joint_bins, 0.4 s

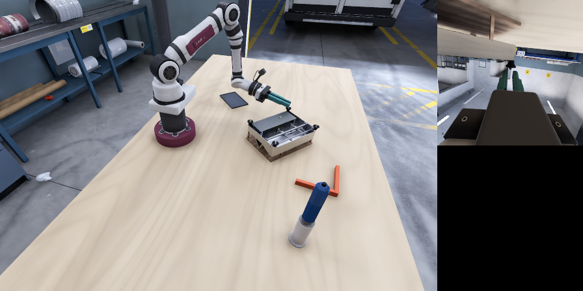R joints -53 57 116 -140 90 -35, 433 219 107, 96 -20 -20, 20 98 -3, 10. Camera 400 -648 591, -23 71 -66, 95 30 0

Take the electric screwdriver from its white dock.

131 103 136 141 116 121 159
